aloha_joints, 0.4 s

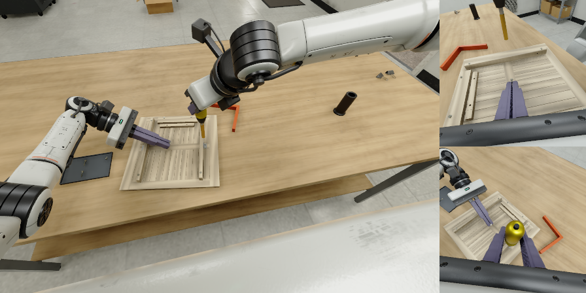R joints 102 35 -103 118 -118 60 -115, 512 -37 208, 54 30 -79, 48 -88 0, 32. L joints 51 14 -27 36 -97 95 -102, 540 90 33, -21 -79 -57, -97 25 0, 2. Torso joints 345. Base. Head -12 55. Camera 141 -16 543, 56 -12 -82, -21 -98 0
[0.897, 0.238, -0.468, 0.634, -1.695, 1.657, -1.772, 0.01, 1.781, 0.612, -1.790, 2.062, -2.057, 1.054, -2.006, 0.25, 0.345, 0.000, 0.000, 0.000, -0.209, 0.959]

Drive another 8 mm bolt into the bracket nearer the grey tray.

[0.588, 0.336, -0.288, 1.124, -1.552, 1.596, -1.522, 0.00, 1.863, 0.253, -1.732, 1.937, -1.993, 1.379, -1.525, 0.00, 0.342, 0.000, 0.000, 0.000, -0.209, 0.959]
